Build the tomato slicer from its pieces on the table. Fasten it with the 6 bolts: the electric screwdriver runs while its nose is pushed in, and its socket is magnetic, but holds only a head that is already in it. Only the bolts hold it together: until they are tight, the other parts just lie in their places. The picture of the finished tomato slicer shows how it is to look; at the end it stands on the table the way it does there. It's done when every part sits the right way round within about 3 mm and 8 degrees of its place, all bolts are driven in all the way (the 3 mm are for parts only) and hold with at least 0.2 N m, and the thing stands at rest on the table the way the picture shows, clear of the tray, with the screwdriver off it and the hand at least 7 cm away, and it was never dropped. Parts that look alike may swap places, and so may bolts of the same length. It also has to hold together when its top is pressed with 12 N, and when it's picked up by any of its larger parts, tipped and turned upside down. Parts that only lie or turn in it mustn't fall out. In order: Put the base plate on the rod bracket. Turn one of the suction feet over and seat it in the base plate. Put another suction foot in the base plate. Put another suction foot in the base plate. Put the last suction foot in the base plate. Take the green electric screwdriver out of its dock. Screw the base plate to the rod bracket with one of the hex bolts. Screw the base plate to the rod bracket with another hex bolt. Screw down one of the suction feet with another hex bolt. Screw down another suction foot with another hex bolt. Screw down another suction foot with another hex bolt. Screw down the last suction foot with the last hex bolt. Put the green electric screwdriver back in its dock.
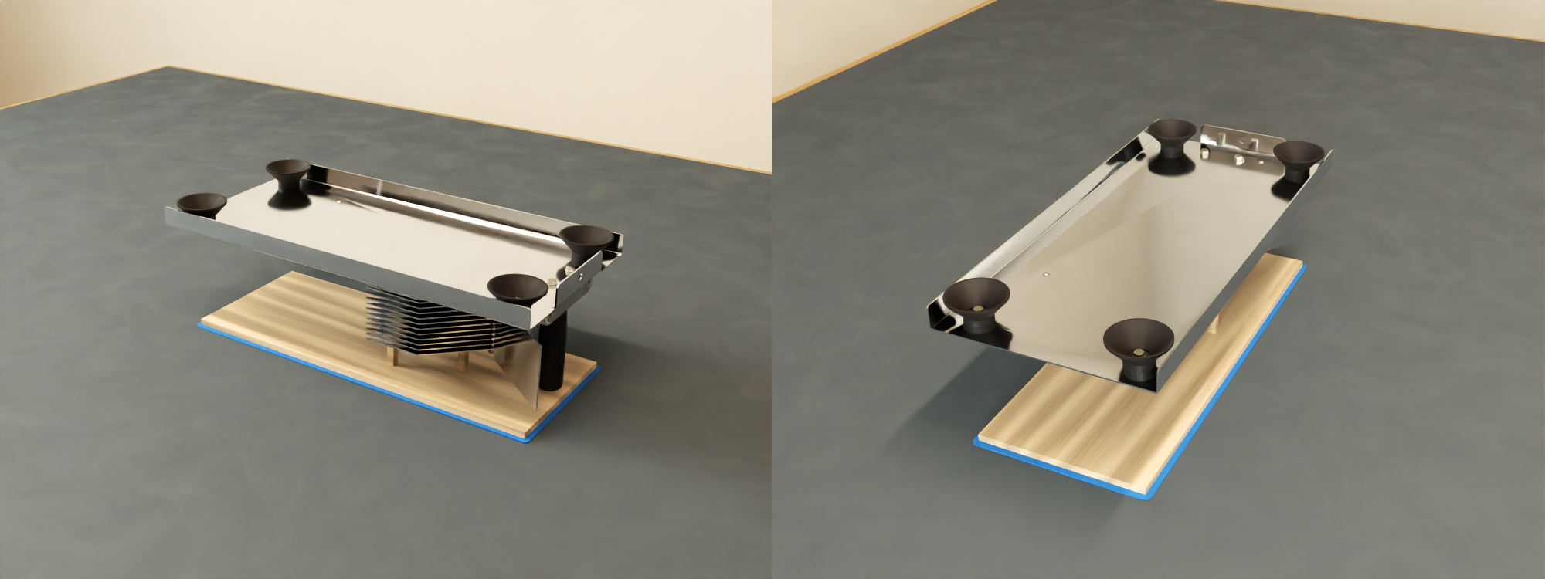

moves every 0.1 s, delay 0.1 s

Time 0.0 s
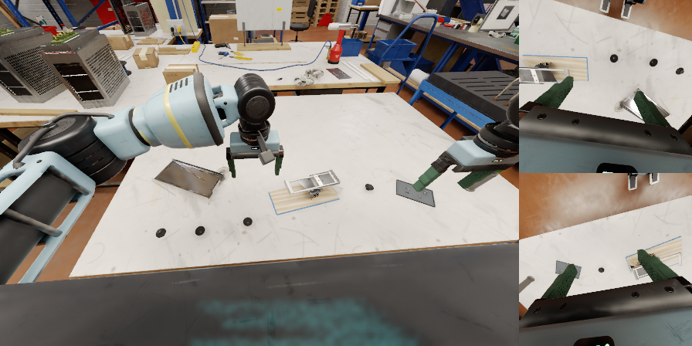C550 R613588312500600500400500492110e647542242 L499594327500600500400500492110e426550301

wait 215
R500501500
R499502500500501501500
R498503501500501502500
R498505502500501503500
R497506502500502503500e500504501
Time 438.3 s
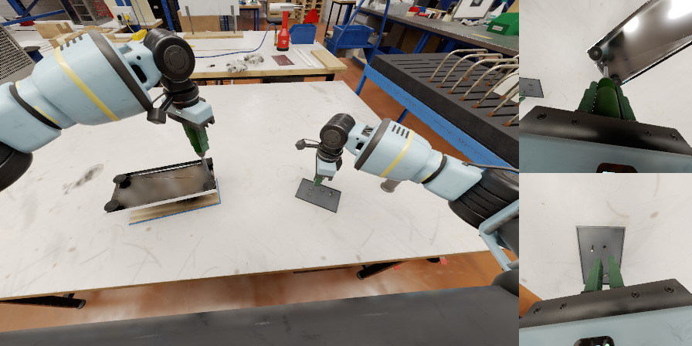C550 R552622341500600500521500598012e607567288 L460580340500600501416499554031e406537286

hold
L500506499
L500506499
hold
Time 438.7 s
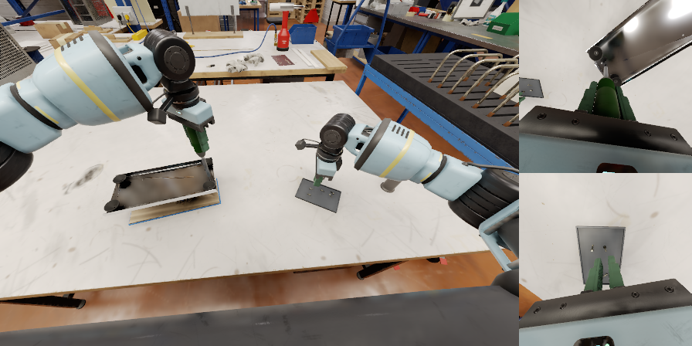C550 R552622341500600500521500598012e607567288 L460580340500600501416499554031e406537286

hold
L500506500
hold
L500506499
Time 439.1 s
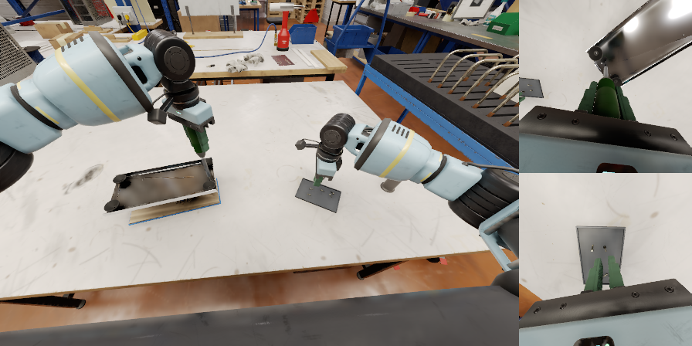C550 R552621341500600500521500598012e607567288 L460580340500600500416500554031e406537286

L500506499
hold
hold
L500506500
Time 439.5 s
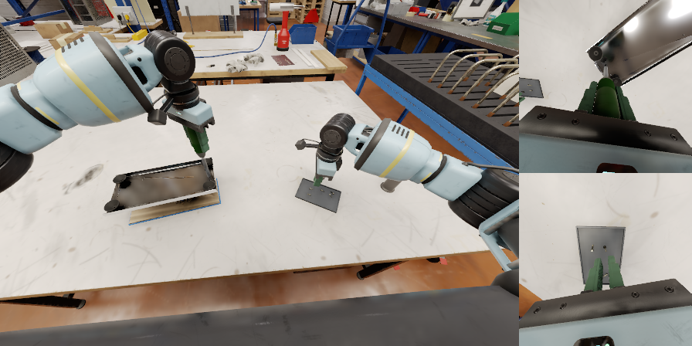C550 R552621341500600500521500598012e607567288 L460580340500600501416499554031e406537286

hold
L500506499
L500506499
hold
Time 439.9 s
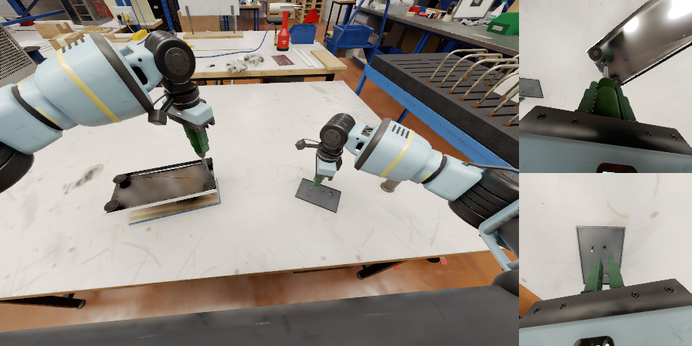C550 R552621341500600500521500598012e607567288 L460581340500600501416499554031e406538286

hold
R500501500 L500506500
R500504500
R499508501500499500500 L500506499
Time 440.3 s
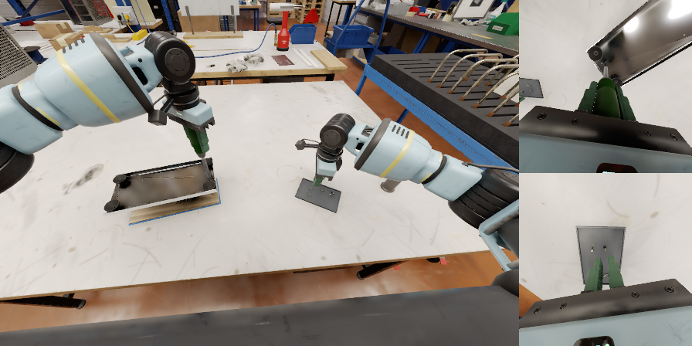C550 R552622341500600500521500598012e607567288 L460581340500600500416500554031e406538286

R500514501500498500500 L500506499
R500517501500498500500
R500518500500498500500
R500516500500498500500
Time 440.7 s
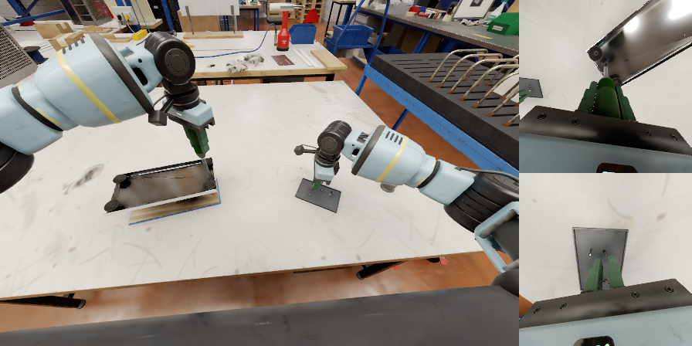C550 R552628341500600500518500598012e607569287 L460581340500600500415499553031e406538286

R501511501
R501507501 L500506500
hold
R500502501
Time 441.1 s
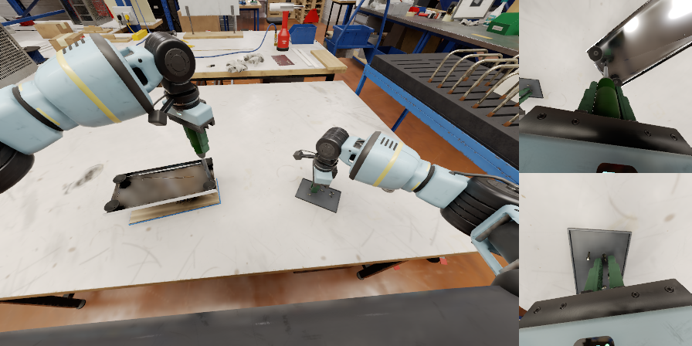C550 R552632341500600500517500599012e606571287 L460581340500600500416500554031e406538286

L500506499
hold
R500500500500500500488
hold
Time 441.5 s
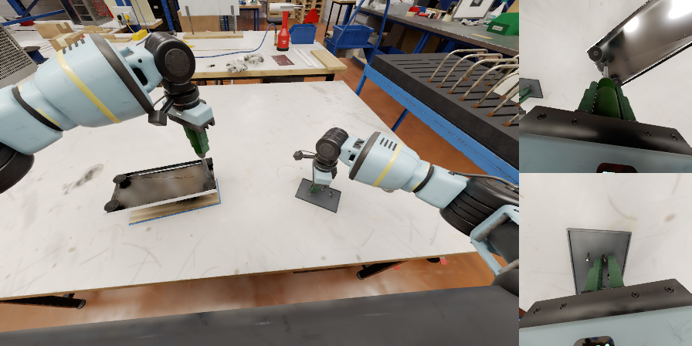C550 R552633341500600500517500599011e606572287 L460581340500600500416499554031e406538286

hold
hold
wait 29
R500499501
R500496501 L500505500
